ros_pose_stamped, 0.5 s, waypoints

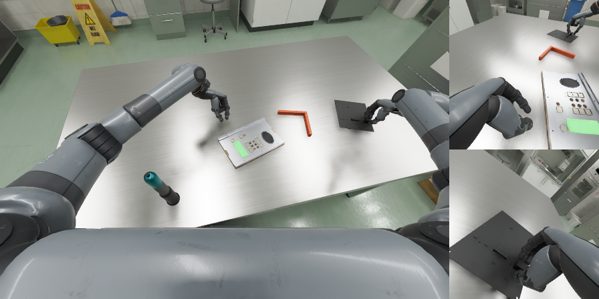R 606 -645 33, 0 0 -100, 98 -18 0, 21, tips 17 28 124, 25 66 125, 6 66 125, -13 40 67. L 593 5 62, -54 -27 -80, -73 63 28, 1, tips 17 -34 123, 25 -59 125, 6 -44 75, -13 -40 67. Base. Head 0 60. Camera 117 0 612, 50 0 -87, 0 -100 0
right_pose: {position: {x: 0.6063, y: -0.6445, z: 0.0326}, orientation: {x: 0.769, y: 0.640, z: -0.001, w: 0.002}}
right_gripper: {position: 0.0214}
right_thumb: {thumb_x: 0.0168, thumb_y: 0.0279, thumb_z: 0.1235}
right_index: {index_x: 0.0252, index_y: 0.0656, index_z: 0.1249}
right_middle: {middle_x: 0.0056, middle_y: 0.0660, middle_z: 0.1245}
right_ring: {ring_x: -0.0131, ring_y: 0.0404, ring_z: 0.0669}
left_pose: {position: {x: 0.5934, y: 0.0052, z: 0.0623}, orientation: {x: 0.432, y: -0.844, z: -0.001, w: 0.320}}
left_gripper: {position: 0.0005}
left_thumb: {thumb_x: 0.0166, thumb_y: -0.0341, thumb_z: 0.1233}
left_index: {index_x: 0.0245, index_y: -0.0587, index_z: 0.1250}
left_middle: {middle_x: 0.0056, middle_y: -0.0435, middle_z: 0.0750}
left_ring: {ring_x: -0.0131, ring_y: -0.0401, ring_z: 0.0667}
base: {forward: 0.0000, left: 0.0000, turn_left: 0.000}
head: {pan: -0.002, tilt: 1.046}

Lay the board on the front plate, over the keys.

right_pose: {position: {x: 0.6073, y: -0.6447, z: 0.0236}, orientation: {x: 0.768, y: 0.640, z: 0.001, w: -0.001}}
right_gripper: {position: 0.0212}
right_thumb: {thumb_x: 0.0165, thumb_y: 0.0274, thumb_z: 0.1242}
right_index: {index_x: 0.0250, index_y: 0.0658, index_z: 0.1250}
right_middle: {middle_x: 0.0056, middle_y: 0.0662, middle_z: 0.1246}
right_ring: {ring_x: -0.0132, ring_y: 0.0406, ring_z: 0.0670}
left_pose: {position: {x: 0.5934, y: 0.0053, z: 0.0624}, orientation: {x: 0.432, y: -0.844, z: -0.001, w: 0.320}}
left_gripper: {position: 0.0000}
left_thumb: {thumb_x: 0.0167, thumb_y: -0.0335, thumb_z: 0.1233}
left_index: {index_x: 0.0248, index_y: -0.0591, index_z: 0.1243}
left_middle: {middle_x: 0.0056, middle_y: -0.0436, middle_z: 0.0745}
left_ring: {ring_x: -0.0132, ring_y: -0.0404, ring_z: 0.0672}
head: {pan: -0.004, tilt: 1.046}
